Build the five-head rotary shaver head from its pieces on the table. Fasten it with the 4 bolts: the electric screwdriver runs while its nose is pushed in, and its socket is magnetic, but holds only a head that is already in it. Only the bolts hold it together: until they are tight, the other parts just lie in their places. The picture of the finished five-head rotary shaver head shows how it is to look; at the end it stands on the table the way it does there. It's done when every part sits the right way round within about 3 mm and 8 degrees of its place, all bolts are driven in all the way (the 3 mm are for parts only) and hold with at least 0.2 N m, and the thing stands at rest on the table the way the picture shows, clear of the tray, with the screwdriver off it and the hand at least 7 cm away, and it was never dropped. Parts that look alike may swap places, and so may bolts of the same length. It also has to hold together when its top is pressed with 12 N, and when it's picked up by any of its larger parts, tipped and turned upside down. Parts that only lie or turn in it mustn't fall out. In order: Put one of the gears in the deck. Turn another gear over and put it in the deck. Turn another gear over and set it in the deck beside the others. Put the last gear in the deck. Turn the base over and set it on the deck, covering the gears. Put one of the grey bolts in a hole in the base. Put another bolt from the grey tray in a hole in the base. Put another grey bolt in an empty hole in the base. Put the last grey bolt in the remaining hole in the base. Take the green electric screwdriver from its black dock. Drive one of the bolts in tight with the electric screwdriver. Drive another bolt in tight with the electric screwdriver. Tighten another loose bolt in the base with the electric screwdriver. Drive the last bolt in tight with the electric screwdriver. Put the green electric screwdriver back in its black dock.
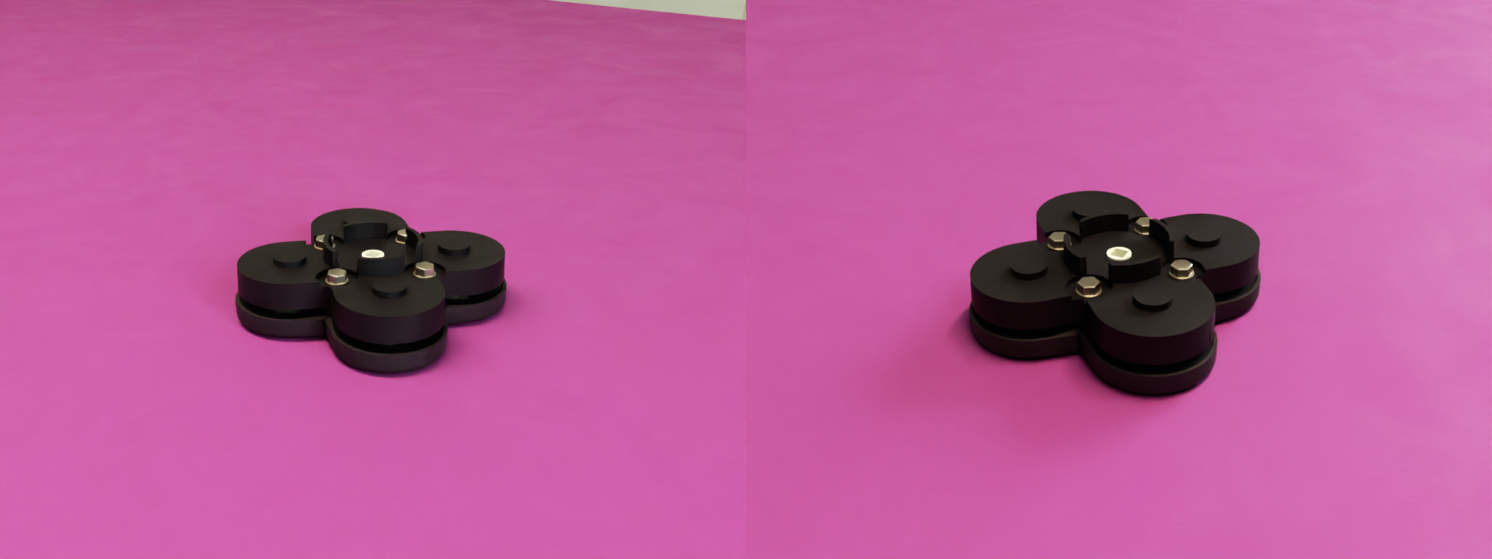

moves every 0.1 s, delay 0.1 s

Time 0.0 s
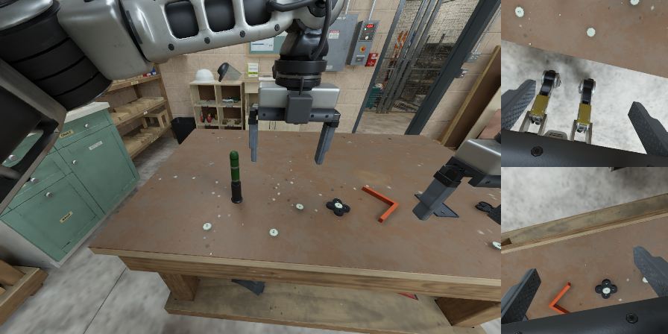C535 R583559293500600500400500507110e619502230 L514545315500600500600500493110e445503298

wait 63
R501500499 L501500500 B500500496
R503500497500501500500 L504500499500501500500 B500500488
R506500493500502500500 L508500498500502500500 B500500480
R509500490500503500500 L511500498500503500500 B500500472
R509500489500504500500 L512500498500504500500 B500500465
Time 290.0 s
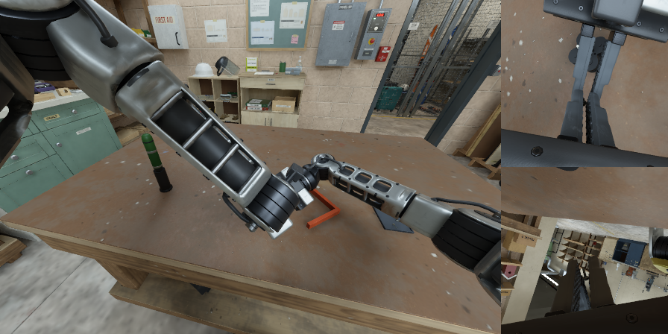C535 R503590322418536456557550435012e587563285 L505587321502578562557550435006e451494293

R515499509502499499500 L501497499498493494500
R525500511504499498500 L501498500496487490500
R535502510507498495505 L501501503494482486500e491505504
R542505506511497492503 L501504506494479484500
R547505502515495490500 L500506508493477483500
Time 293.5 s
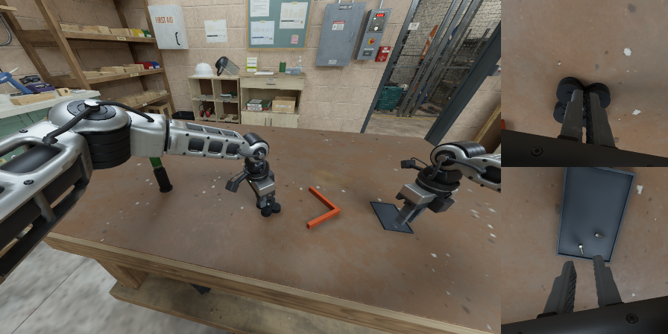C535 R608604325500600499597500523022e621544255 L506606343513599507458500591006e439528306

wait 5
L500501500
L501502500
L501503500
L500503500
L499503500
L498503499
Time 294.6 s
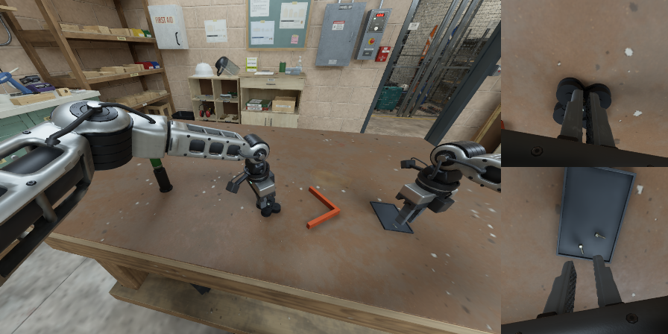C535 R608604325500600499597500523022e621544255 L506607343513599507458500591006e439528306

L498503499499500502500
L498503499498500504500
L499501499496500508500
L500500500494500513500
L501501501493500516500
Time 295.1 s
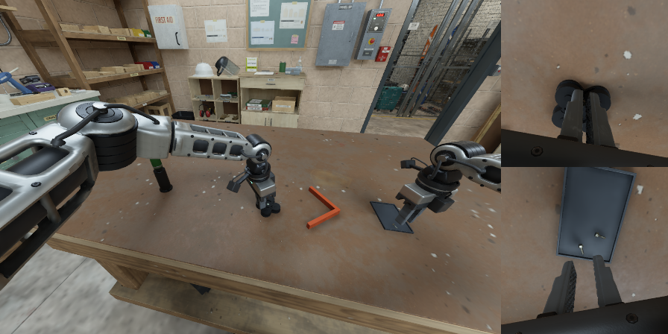C535 R608604325500600499597500523022e621544255 L506607342505600502458500591006e446529306

L502501501493500517500
L502500501495500512500
L502501500498500506500
hold
hold
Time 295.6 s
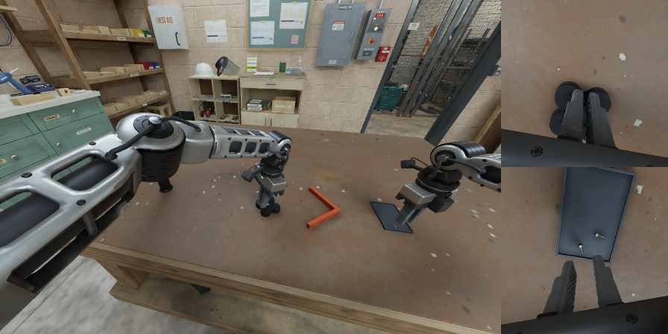C535 R608604325500600499597500523022e621544255 L506607343484599493458499591006e460533304

hold
hold
hold
hold
hold
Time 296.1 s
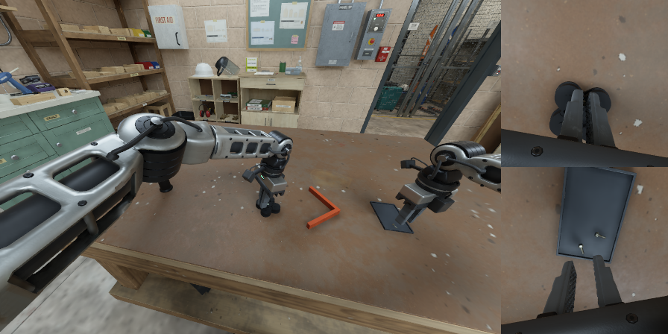C535 R608604325500600499597500523022e621544255 L506607343484599493458499591006e460533304

hold
R500500500500500500496
R500502502
R499506504500499500495
R498512506
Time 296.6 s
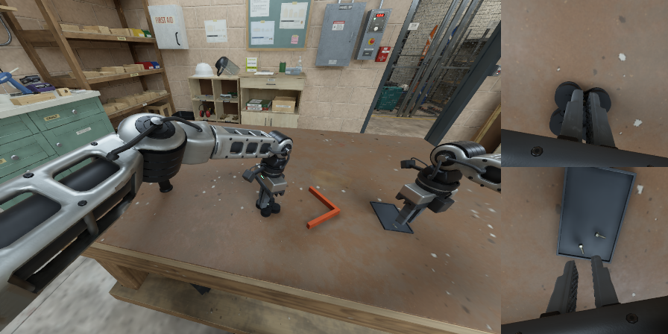C535 R608604326500600500597500523012e620544255 L506607343484599493458499591006e460533304

R498517507500499500500 L500502500
R499517505500499500500
R499513503
R500509501e499499501
R500506500501500500503
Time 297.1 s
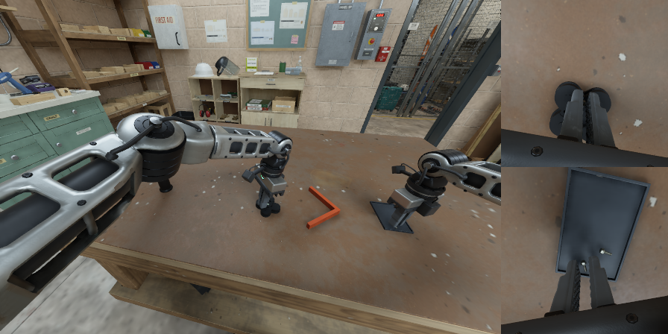C535 R607611328500600499597500524013e619546258 L506607343485599494458499591006e460533304

R499503500
R500503500500500500496
hold
R500501500
hold
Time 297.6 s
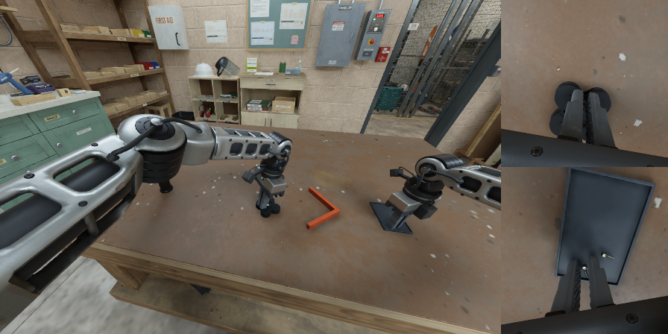C535 R607613328500600500597500524012e619547258 L506608343485599494458499591006e460533304

hold
hold
hold
hold
hold
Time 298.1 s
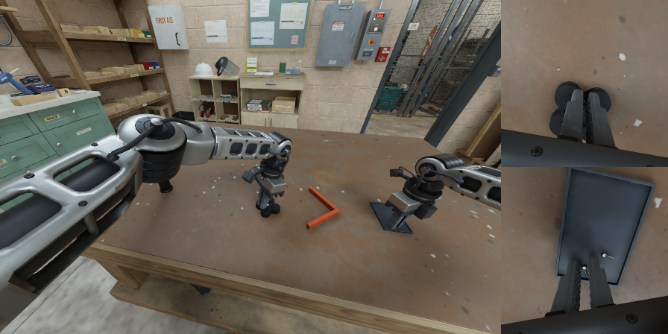C535 R607613328500600500597500524012e619547258 L506608343485599494458499591006e460533304

hold
hold
R500501500500500500489
hold
hold
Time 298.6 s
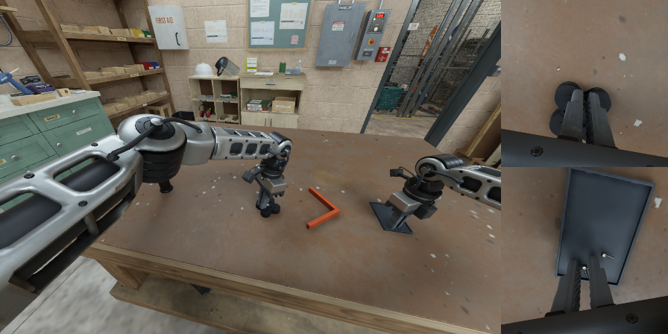C535 R607613328500600500597500524006e619547258 L506608343485599494458499591006e460533304

hold
hold
R500501501
R500501502
R500500504
R500500506
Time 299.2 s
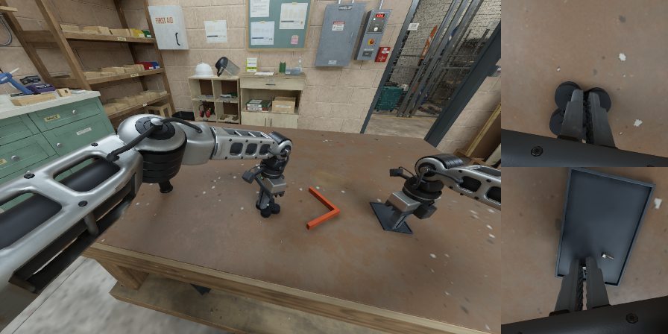C535 R607613329500600500597500524006e619547258 L506608343485599494458499591006e460533304

R499500507
R499500507
R500500506
hold
R500500502
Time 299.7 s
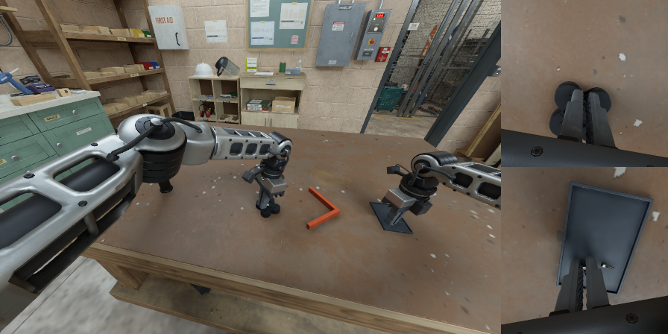C535 R607613331500600500597500524006e617547261 L506608343485599494458499591006e460533304

R500500501500500500515
R500500501500500500504
hold
R500500500
hold
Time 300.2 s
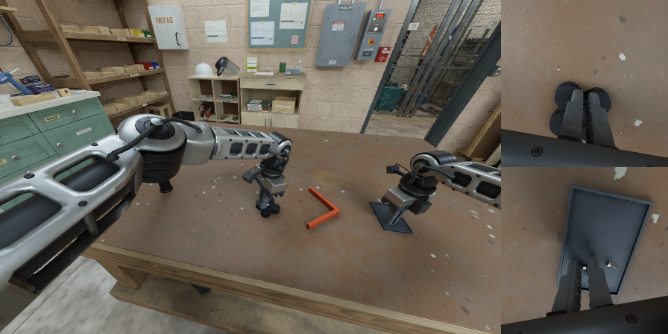C535 R606613332500600500597500524010e617547261 L506608343485599494458499591006e460533304

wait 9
R501500499
R501500497
R501501495
R501501494
R502501494
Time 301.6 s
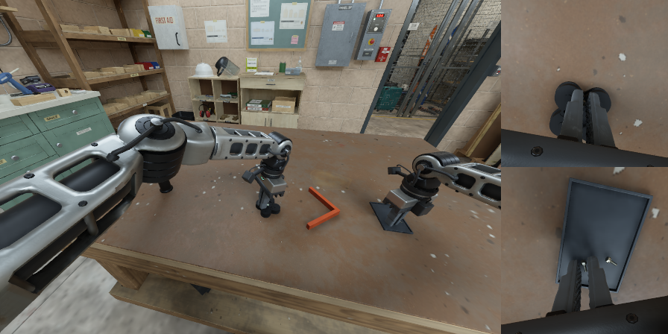C535 R607613330500600500597500524010e618547259 L506608343485599494458499591006e460533304

R502500496
R501500498
hold
hold
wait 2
R500500500500500500490 L500502500500500500514
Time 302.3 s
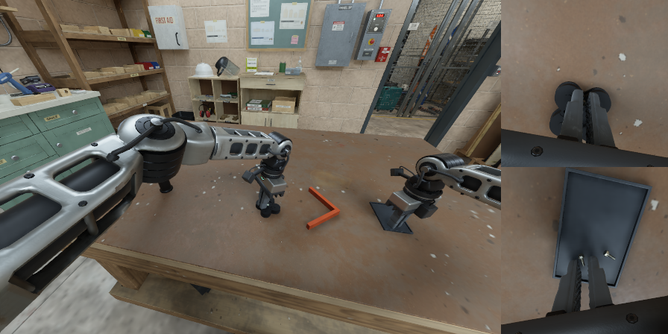C535 R607613329500600500597500524010e619547258 L506608343485599494458499591006e460533304

L500502500500500500506
hold
hold
R500499500 L500498500
R499496500 L500496500
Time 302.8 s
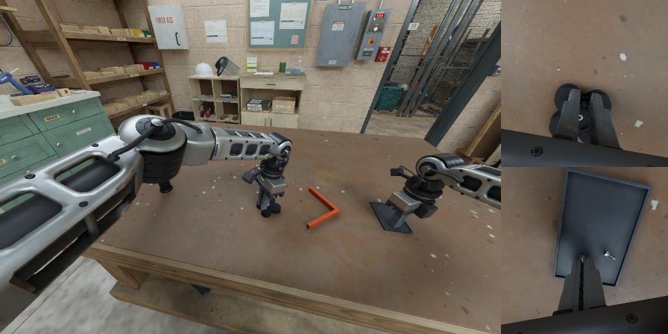C535 R607613328500600500597500524002e619547258 L506608343485599494458499591012e460533304

R499492500 L500492500
R500487501 L500488500
R500484500 L501485500
R500486500 L501487500
R500491500 L500492500
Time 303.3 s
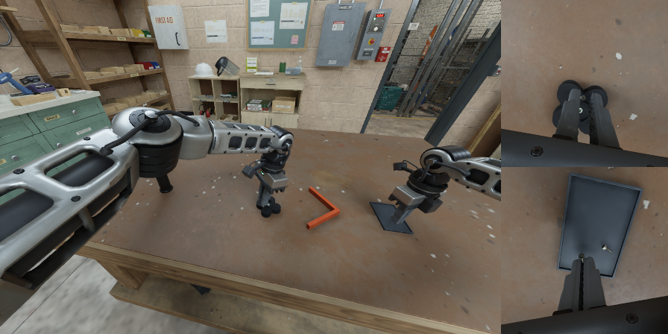C535 R607607329500600500597500524002e619545258 L506602343485599494458499591012e459530304

R500496500 L500496500
hold
hold
hold
hold
